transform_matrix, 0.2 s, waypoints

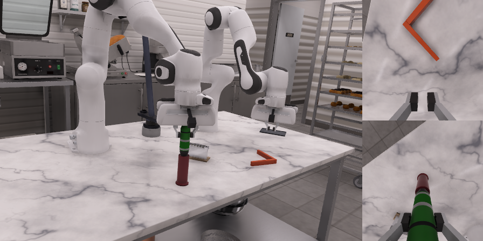R 550 -233 948, 0 1 -100, -49 -87 -1, 35. L 519 329 891, 0 0 -100, -86 -50 0, 14. Camera 1328 -910 1257, -74 62 -25, 63 77 6
right matrix: 0.869 -0.494 0.005 0.550 -0.494 -0.869 0.009 -0.233 0.000 -0.010 -1.000 0.948; gripper: 0.035
left matrix: 0.503 -0.864 0.002 0.519 -0.864 -0.503 -0.004 0.329 0.004 0.000 -1.000 0.891; gripper: 0.014

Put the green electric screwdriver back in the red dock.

right matrix: 0.870 -0.494 0.005 0.550 -0.494 -0.870 0.007 -0.233 0.001 -0.009 -1.000 0.949; gripper: 0.070
